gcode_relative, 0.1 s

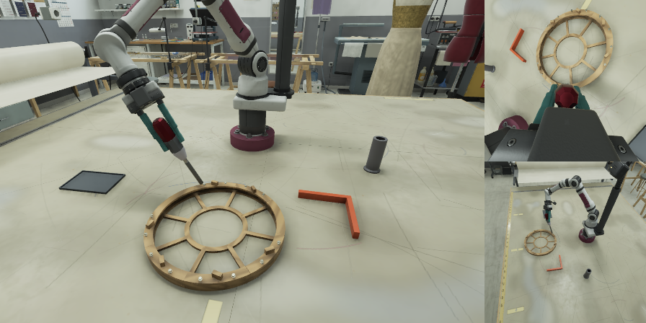R 377 -136 163, 13 51 -85, 46 -79 -41, 32. Camera 882 136 418, -85 -17 -49, -19 98 -1

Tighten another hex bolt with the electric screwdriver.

G91 G1 X8.7 Y-1.5 Z7.4 A-1.8 B-0.3 C-1.5 S0.5
